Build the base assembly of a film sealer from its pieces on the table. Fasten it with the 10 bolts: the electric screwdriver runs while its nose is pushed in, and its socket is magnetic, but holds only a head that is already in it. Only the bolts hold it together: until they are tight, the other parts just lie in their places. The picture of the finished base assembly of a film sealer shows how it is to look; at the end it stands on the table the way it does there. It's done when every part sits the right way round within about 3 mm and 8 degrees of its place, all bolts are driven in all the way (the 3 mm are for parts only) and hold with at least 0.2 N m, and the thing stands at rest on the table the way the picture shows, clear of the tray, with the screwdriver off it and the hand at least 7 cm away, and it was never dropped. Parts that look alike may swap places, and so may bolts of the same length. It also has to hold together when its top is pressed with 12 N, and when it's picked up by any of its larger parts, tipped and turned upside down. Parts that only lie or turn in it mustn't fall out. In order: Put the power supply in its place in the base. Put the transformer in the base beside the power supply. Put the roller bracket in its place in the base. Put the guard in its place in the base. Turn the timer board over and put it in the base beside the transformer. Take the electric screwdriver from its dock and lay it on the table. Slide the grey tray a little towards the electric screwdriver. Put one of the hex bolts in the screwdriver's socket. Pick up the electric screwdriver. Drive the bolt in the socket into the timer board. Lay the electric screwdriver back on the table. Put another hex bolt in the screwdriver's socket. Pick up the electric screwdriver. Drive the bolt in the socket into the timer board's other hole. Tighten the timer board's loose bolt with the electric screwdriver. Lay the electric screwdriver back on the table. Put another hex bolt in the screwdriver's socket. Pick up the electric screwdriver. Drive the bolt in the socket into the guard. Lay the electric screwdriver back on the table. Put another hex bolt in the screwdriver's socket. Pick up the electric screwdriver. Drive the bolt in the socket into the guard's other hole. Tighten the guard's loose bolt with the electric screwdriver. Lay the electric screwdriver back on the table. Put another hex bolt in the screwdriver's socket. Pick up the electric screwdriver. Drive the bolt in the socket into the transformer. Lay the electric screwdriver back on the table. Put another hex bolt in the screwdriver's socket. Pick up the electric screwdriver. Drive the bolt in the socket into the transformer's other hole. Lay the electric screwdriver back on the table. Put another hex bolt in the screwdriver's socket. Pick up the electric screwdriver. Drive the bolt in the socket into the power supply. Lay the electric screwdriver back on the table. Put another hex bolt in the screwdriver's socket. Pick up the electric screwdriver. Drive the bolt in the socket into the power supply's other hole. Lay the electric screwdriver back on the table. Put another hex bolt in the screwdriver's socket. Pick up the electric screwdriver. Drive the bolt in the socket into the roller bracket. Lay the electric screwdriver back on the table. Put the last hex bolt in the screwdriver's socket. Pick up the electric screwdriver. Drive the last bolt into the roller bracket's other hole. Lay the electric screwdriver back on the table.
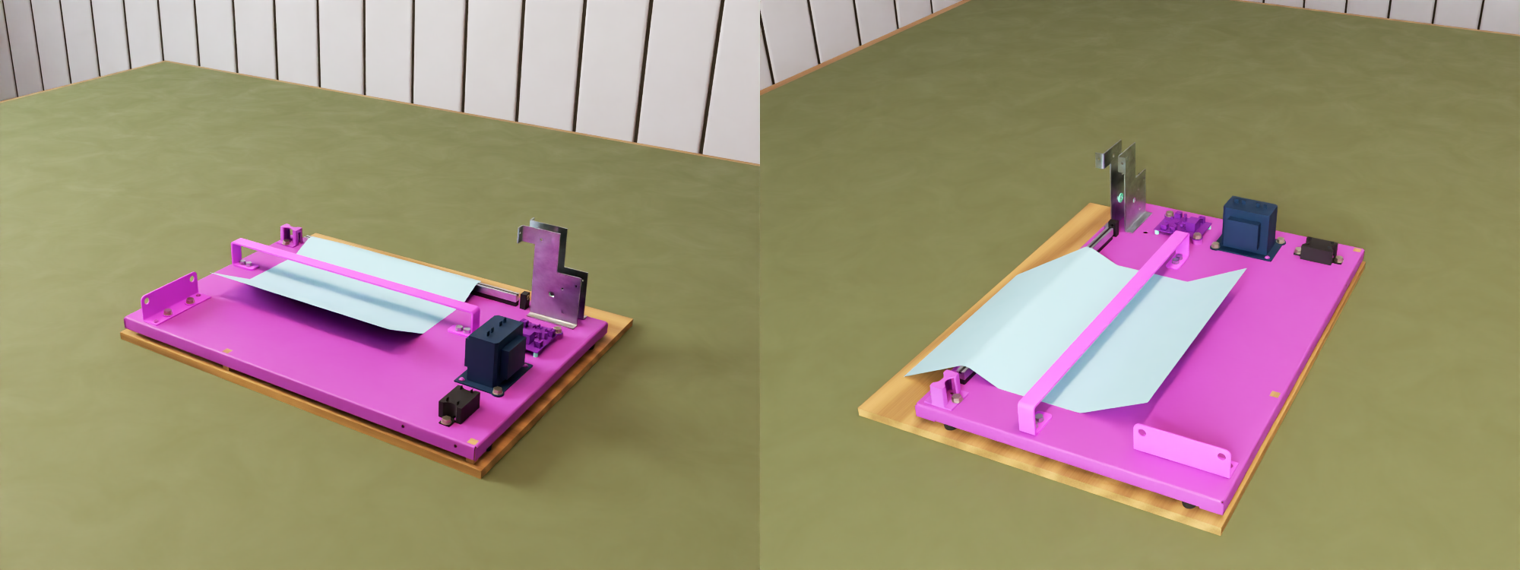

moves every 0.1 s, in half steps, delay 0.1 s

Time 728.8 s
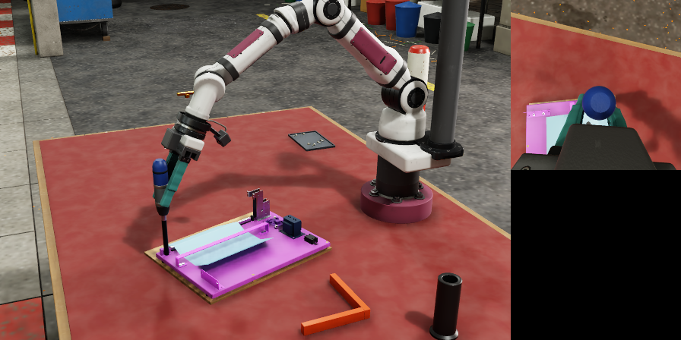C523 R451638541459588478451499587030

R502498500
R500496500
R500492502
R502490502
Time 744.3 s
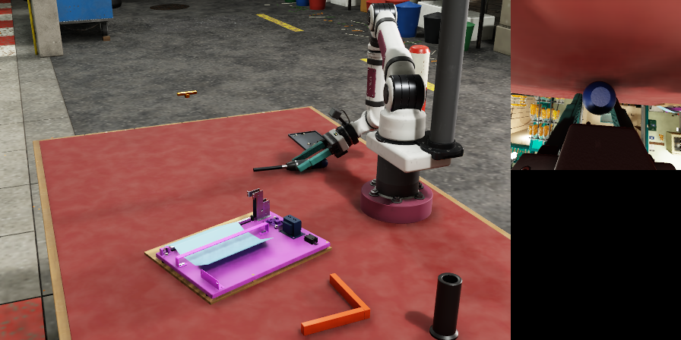C523 R525667666414547479524500403042

R500460502502498500500
R498460510504492499500
R498464518508484500504
R499472526515476499500
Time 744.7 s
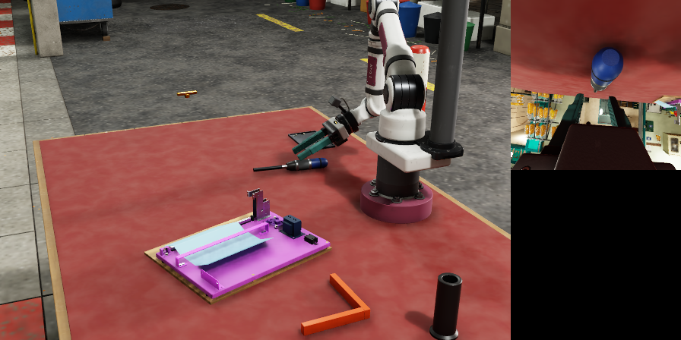C523 R525660667416548476529504404038

R501480535519468496500
R504488542526460495500
R504494548529454496500
R504498550531450496493
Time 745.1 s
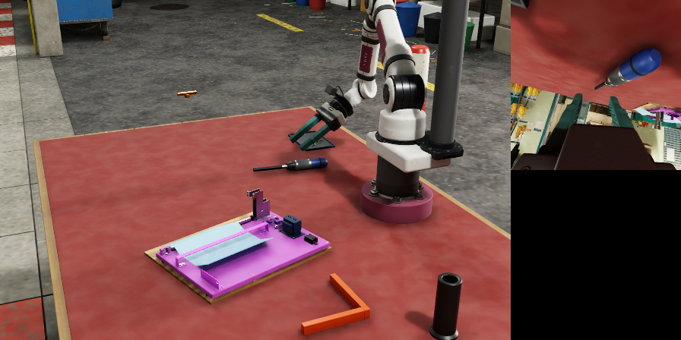C523 R526657676426556463555518419042

R502498551532448494500
R503500556532450494491
R502504560532450494500
R504504560534450495496
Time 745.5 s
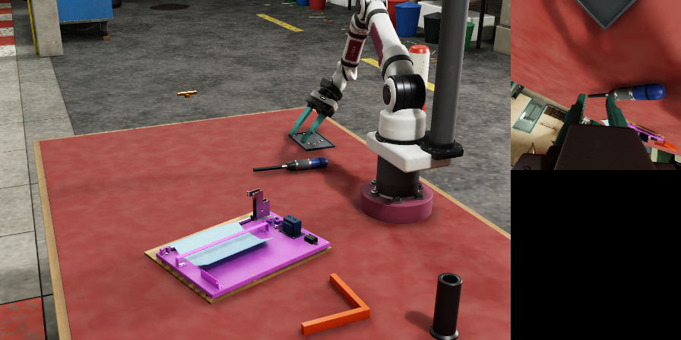C523 R526657688446569452582530451031

R506506558534450495500
R506508558534450495496
R506508558532450494500
R506506558532450494495
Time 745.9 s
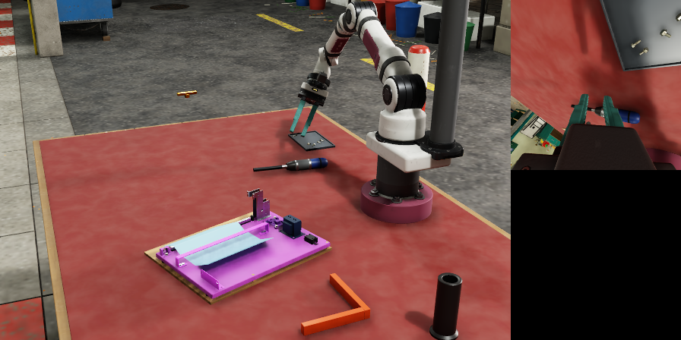C523 R528658702470584454594533498019

R508508559534450495500
R511510557534448495496
R511512555534448495500
R511514555534448495497
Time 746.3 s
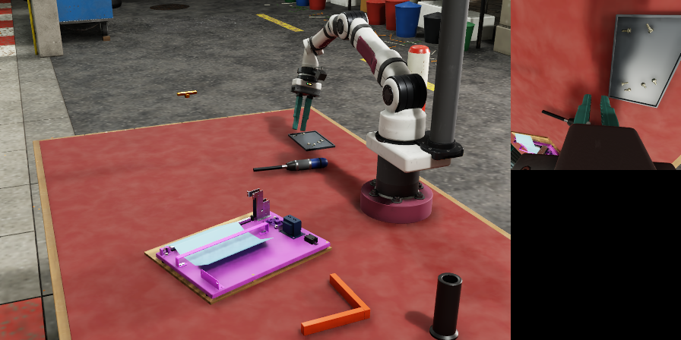C523 R530659712486593466590526535015

R513514558534448495500
R515514558534448495500
R515514556532450494500
R515514556532450494500
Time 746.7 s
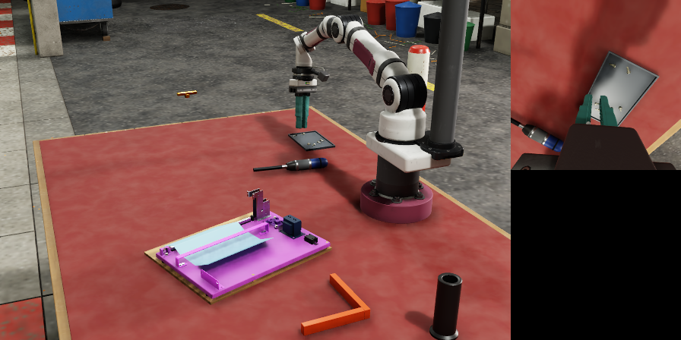C523 R533662724500599486571510570012

R514518552530454494500
R511520545527460495500
R509520535521468496500
R507520524515476497500
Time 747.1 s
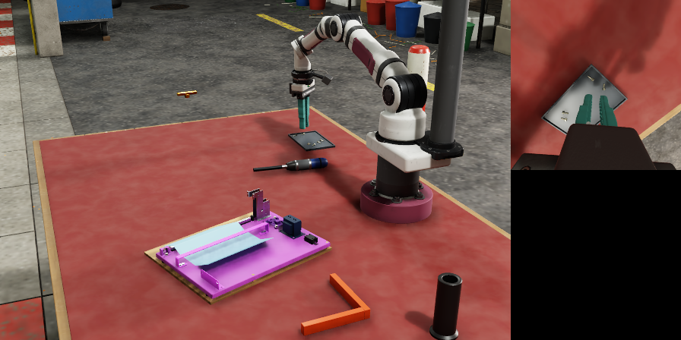C523 R536666734505600505548493588012

R503518515509486498500
R501514506
R500508502502498500500
hold
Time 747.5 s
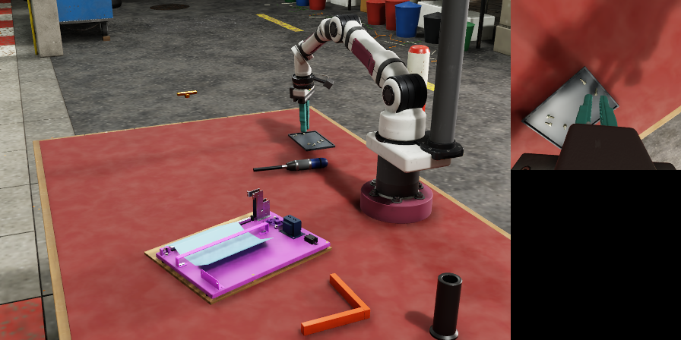C523 R536669736505599509542489590012

hold
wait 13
R500502500
R500504500
R500508500
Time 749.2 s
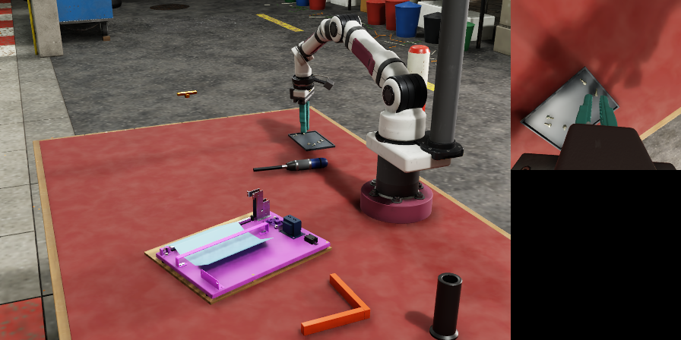C523 R536669736505599510542489590012

R500512500
R500514500
R500514500
R500510500
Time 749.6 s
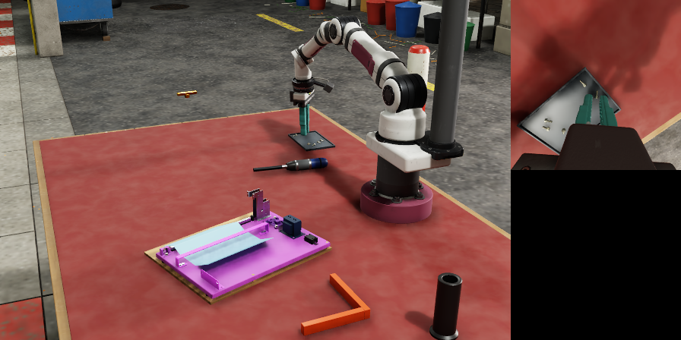C523 R536672736505599510542489590012

hold
R500504500
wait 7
R500502500500500500497
hold
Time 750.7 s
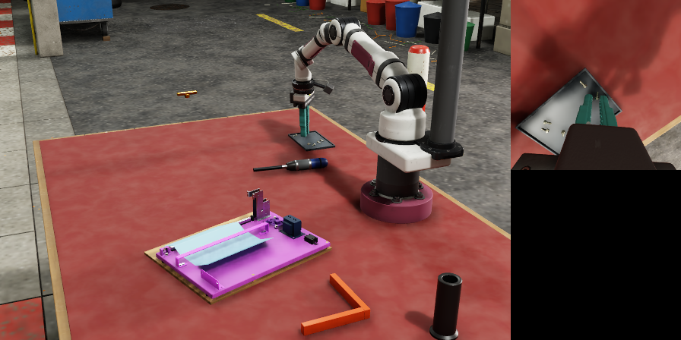C523 R536672736505599509542489590011

hold
R502504502502500500497
hold
hold
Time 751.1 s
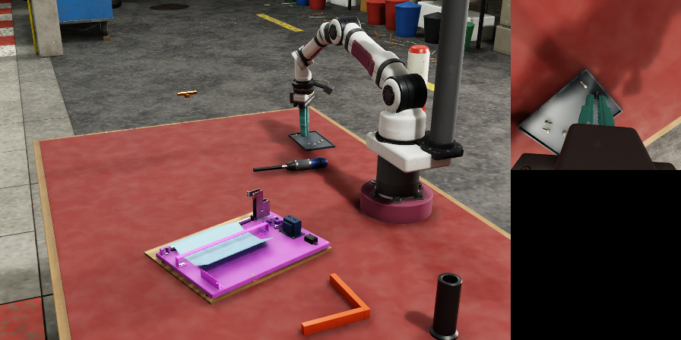C523 R536672736504599509542490590006

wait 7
R502502502500500498497
R502500502
R502498502
R502494500500500502500
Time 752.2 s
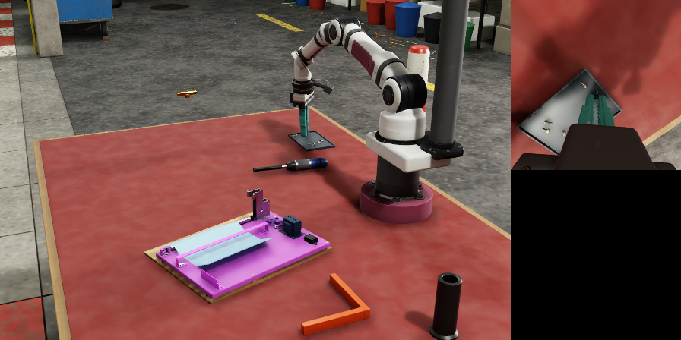C523 R536672736505599509542489590006

R503492495497500504500
R507492487493500505500
R508494483491500504500
R508500483491500504500
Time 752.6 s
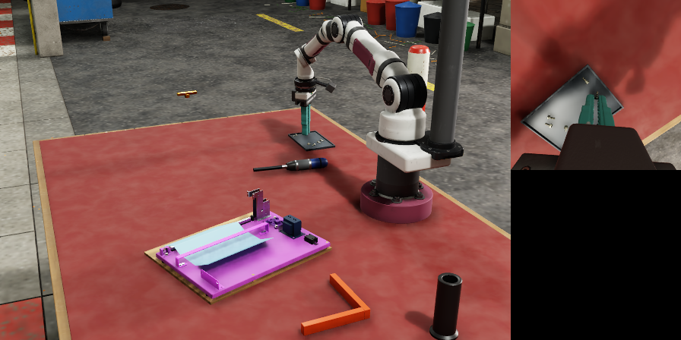C523 R538670733502600505542495591006

R507506485491500504500
R504508489493500503500
R501508494496500501500
R500506498
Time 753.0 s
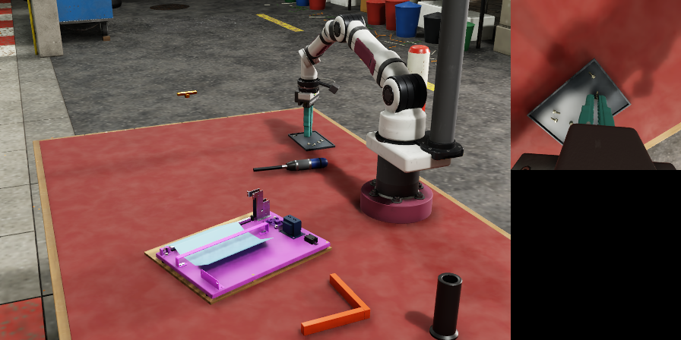C523 R538672732500600501542499591006

R500504500
R500504500
hold
hold
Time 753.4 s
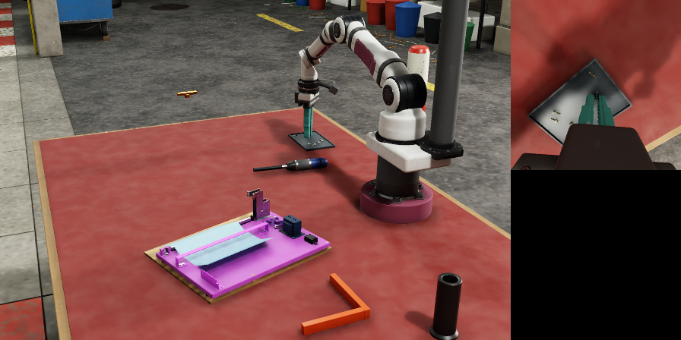C523 R538672732500600501542499591006

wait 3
R500502500500500500505
hold
hold
R500502500
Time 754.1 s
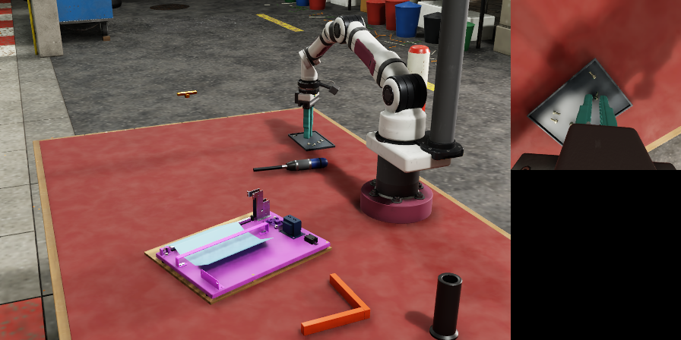C523 R538672731500600501542500591011

hold
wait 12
R500498500
R500494500
R497488504
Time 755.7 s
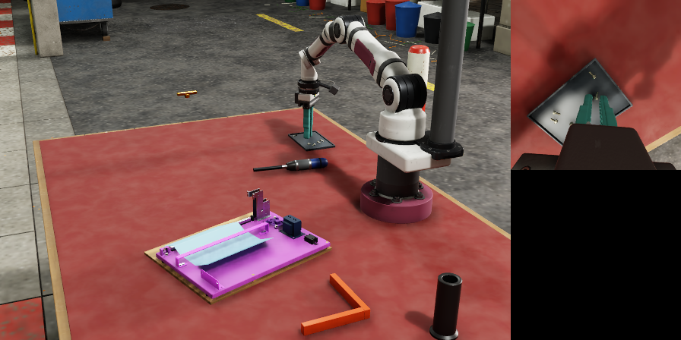C523 R538672731500600501542499591011

R493484505
R489486506
R487488505
R487492505
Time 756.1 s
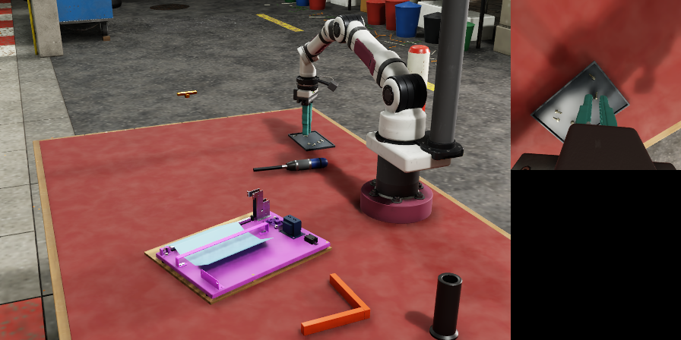C523 R537669732500600501542499591011

R487496505500500500503
R491500504
R495504503
R500504500500500500495
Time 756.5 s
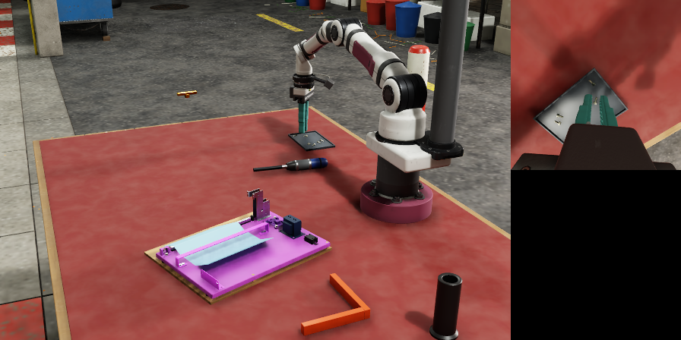C523 R534669733500600501542499591014

R500502500
hold
hold
hold
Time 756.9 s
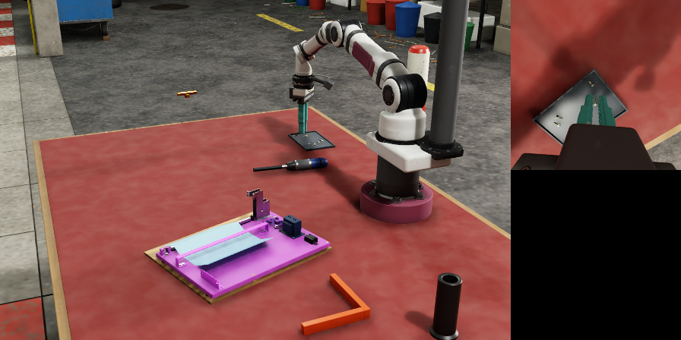C523 R534669733500600501542499591008

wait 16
R500502500500504500500
R502504500500508500500
R502506500500514500500
R502510500500520500500
R502512498500518500500
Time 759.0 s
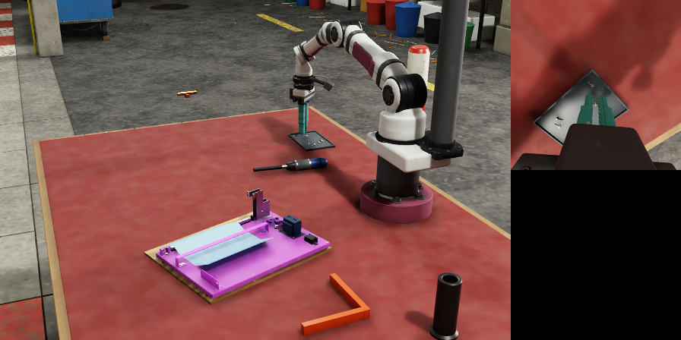C523 R535670733500600500549500587008

R502510498500512500500
R502506500500508500500
R500504502
R500504500
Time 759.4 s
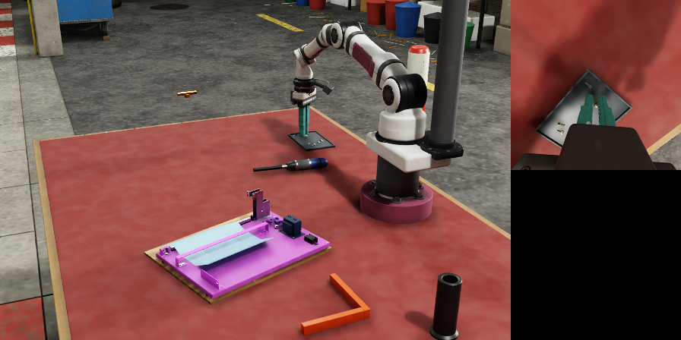C523 R535672733500600500557500582008

R500502500
hold
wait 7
R498502500
hold
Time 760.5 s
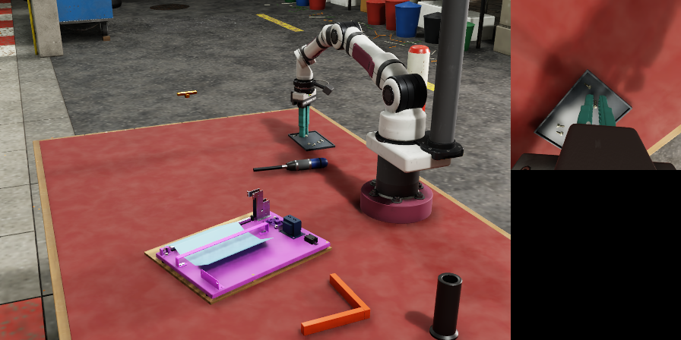C523 R535672733500600500556500583008

hold
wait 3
R500500500500500500497
hold
hold
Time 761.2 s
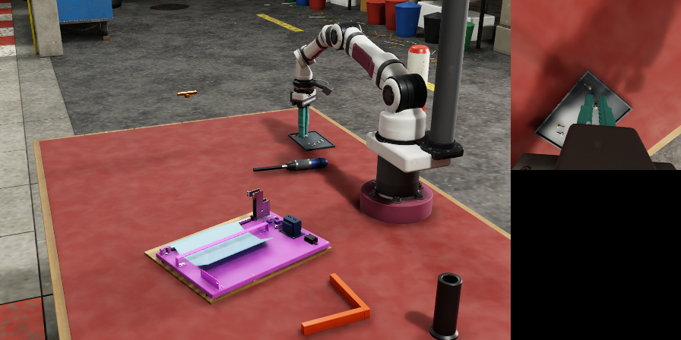C523 R535672733500600500556499583003

hold
hold
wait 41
R500498500500500500497
R500494500
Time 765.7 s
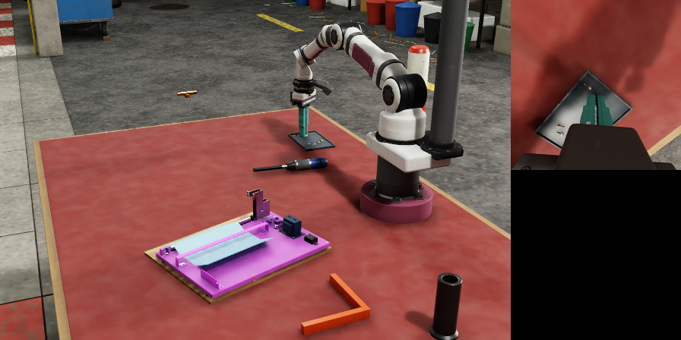C523 R535672733500600500556500583003

R496488497500498500500
R490480488500496500500
R484472478502492502500
R474466466502488502500
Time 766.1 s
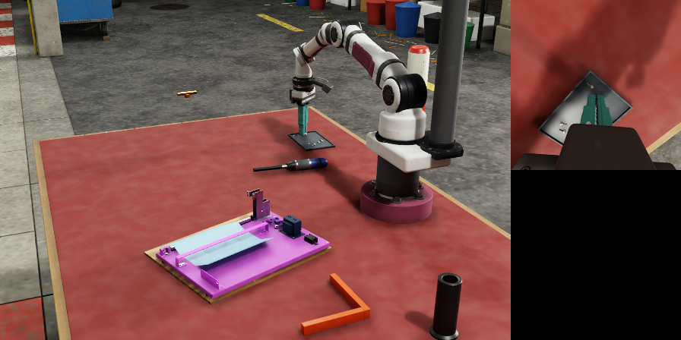C523 R534669732500600501555499584002

R465464454501484504500
R451468439501480504500
R441472429503476507500
R438474422503474507500
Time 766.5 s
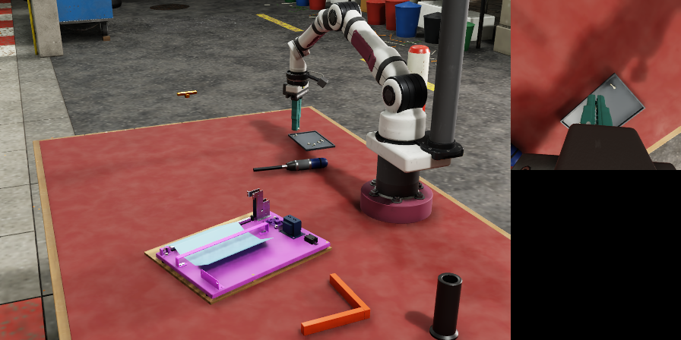C523 R525662721497600504544498590002

R441478420500472508500
R443486419500472508500
R444494417502472509500
R444496413503472507500
